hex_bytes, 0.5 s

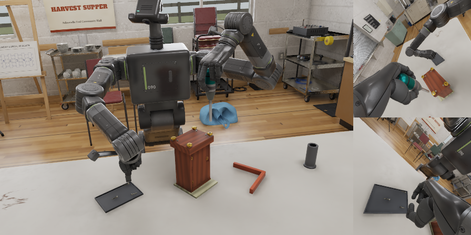R -198 566 804, -1 100 7, -24 -7 97, 4, tips 17 33 106, 18 61 108, 6 43 74, -10 40 66, -21 39 59. L 98 276 886, -3 100 -4, 79 5 61, 26, tips 15 -28 124, 23 -69 125, 6 -70 125, -11 -42 56, -22 -42 51. Base. Camera 654, -2 40 92, 100 5 0

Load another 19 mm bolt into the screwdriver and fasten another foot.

9E980BAE37F282D7F3F548008008008008008008008008008008008008008008008067F87FF800800800E18800800800800800800800800800800800800800800800800800800
